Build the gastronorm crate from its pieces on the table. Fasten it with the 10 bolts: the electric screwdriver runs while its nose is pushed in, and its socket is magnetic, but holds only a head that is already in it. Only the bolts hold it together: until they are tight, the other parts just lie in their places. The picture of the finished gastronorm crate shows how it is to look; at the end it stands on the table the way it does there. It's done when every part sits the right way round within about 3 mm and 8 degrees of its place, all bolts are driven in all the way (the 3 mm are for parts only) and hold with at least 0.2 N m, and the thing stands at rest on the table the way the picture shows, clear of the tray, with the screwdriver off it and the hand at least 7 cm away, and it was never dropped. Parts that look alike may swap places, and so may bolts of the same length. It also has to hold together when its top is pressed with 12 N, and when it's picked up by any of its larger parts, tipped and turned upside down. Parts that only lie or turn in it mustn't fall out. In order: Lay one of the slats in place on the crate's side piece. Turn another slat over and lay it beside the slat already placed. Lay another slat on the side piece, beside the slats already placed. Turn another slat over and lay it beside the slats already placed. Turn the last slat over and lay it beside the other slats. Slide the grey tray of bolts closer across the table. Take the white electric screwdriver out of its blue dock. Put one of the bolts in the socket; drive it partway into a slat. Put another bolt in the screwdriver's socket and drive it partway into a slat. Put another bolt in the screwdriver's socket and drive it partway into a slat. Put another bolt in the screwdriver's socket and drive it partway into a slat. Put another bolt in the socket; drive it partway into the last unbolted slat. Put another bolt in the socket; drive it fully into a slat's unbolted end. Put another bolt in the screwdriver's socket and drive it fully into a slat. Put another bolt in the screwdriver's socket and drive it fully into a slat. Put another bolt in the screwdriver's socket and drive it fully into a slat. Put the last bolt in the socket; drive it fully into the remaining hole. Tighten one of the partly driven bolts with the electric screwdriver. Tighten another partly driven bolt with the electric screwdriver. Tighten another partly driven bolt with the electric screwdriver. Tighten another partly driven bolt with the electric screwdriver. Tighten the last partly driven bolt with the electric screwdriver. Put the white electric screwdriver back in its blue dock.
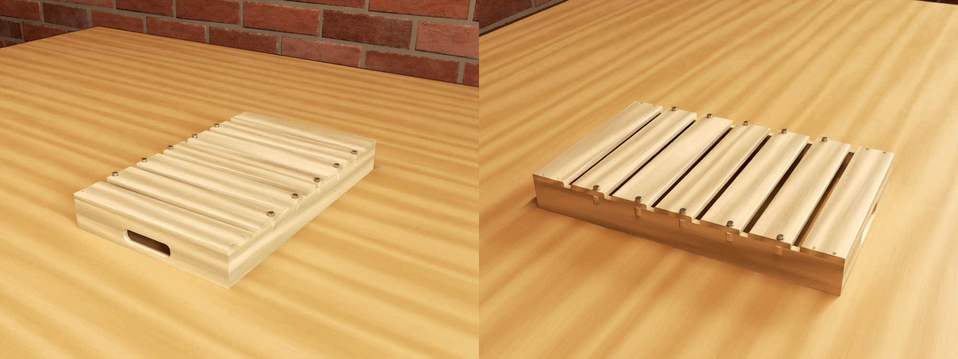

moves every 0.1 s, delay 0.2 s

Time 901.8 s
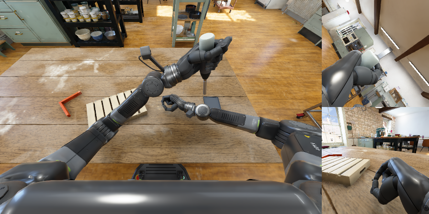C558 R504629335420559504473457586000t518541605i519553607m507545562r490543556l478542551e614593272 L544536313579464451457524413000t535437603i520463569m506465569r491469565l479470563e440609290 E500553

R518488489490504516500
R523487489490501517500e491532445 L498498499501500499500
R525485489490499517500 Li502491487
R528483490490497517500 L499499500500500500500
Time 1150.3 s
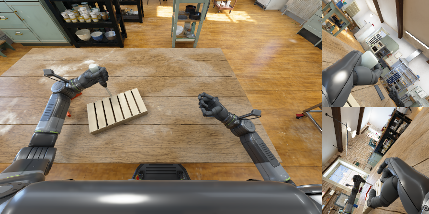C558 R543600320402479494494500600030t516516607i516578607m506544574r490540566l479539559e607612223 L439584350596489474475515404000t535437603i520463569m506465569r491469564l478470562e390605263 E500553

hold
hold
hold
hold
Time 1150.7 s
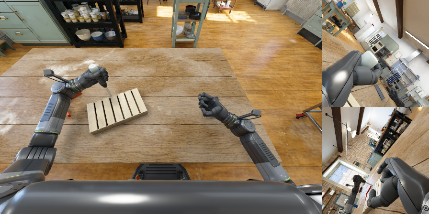C558 R543600320402479494494500600030t516516607i516578607m506544574r490540566l479539559e607612223 L439584350596490473475515404000t535437603i520463569m506465569r491469564l479470562e390605263 E500553

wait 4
L500499500
L500500500
L501502500
L501503500
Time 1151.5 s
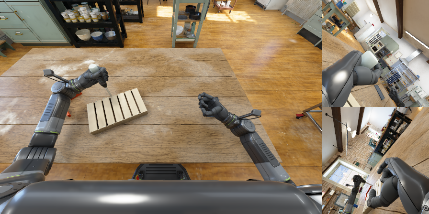C558 R543600320402479494494500600030t516516607i516578607m506544574r490540566l479539559e607612223 L439584350596490474475515404000t535437603i520463569m506465569r491469564l479470562e390605263 E500553

L501504501
L501504501
L500504501
hold
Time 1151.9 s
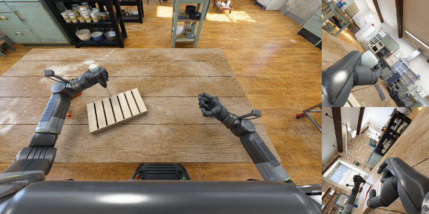C557 R543599317402479495494500600030t516516607i516578607m506544574r490540566l479539559e607610220 L439583347596490473475515404000t535437603i520463569m506465569r491469564l479470562e390603260 E500553

L500503501
hold
L500503500
L500503500
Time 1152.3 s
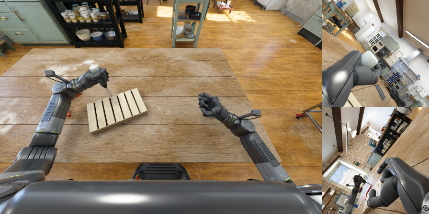C558 R543599317402478495494500600030t516516607i516578607m506544574r490540566l479539559e607610219 L439584347596490473475515404000t535437603i520463569m506465569r491469564l479470562e390604260 E500553

hold
L499503501
L499503501r498488489
hold
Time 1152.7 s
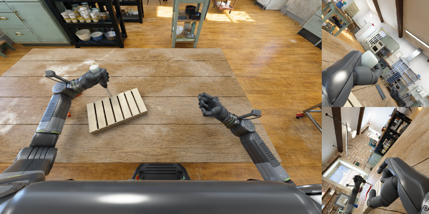C558 R543599317402478495494500600030t516516607i516578607m506544574r490540566l479539559e607610220 L439584347596491473475515404000t535437603i520463569m506465569r491469564l479470562e390604260 E500553

L500503501m499489491
L500504501
Ll499489486
hold
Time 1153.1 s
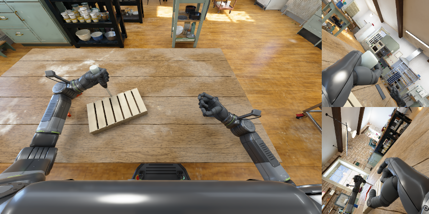C557 R543599317402478495494500600030t516516607i516578607m506544574r490540566l479539559e607610220 L439585347596491473475515404000t535437603i520463569m505465569r491469564l479470562e390604260 E500553

hold
hold
hold
Ll499489485
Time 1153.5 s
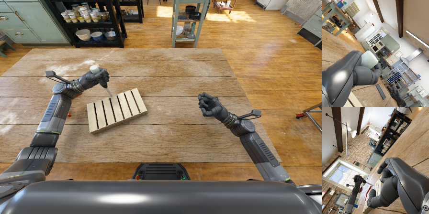C557 R543599317402478495494500600030t516516607i516578607m506544574r490540566l479539559e607610220 L439585347596491473475515404000t535437603i520463569m505465569r491469564l478470562e390604260 E500553

L499504501
hold
hold
L499503500m500489490r499488490
